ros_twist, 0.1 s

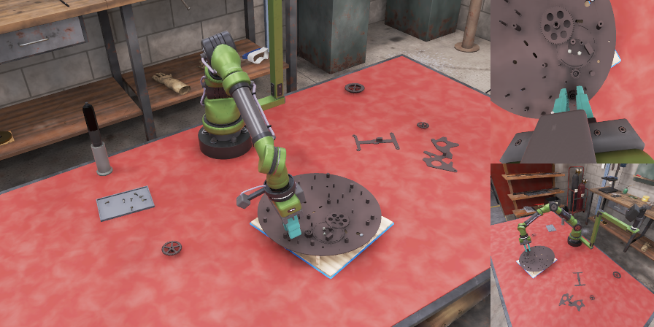R 495 -82 68, 3 21 -98, 98 -18 -1, 18. Camera 1238 -579 917, -72 37 -59, 50 87 -6

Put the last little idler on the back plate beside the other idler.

twist: {linear: {x: 0.001, y: 0.001, z: -0.015}, angular: {x: -0.02, y: 0.04, z: 0.00}}
gripper: {position: 0.000}
